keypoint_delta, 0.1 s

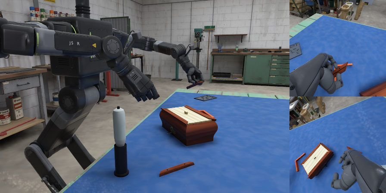R 9 173 769, 21 61 76, 68 47 -56, 20, tips 17 22 107, 17 71 108, 6 43 74, -10 40 66, -21 39 60. L 281 227 1184, -5 82 -57, -89 -30 -35, 8, tips 17 -31 106, 18 -63 107, 6 -45 63, -10 -43 56, -22 -42 51. Base. Camera 401, 0 24 97, 100 1 0

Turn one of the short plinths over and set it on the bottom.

R505518523507470517507484514t500500500i500500500m500500500r500500500l500500500 L488500476500477476484477469t500494497i501506497m500500501r500500500l501500501 B500500500
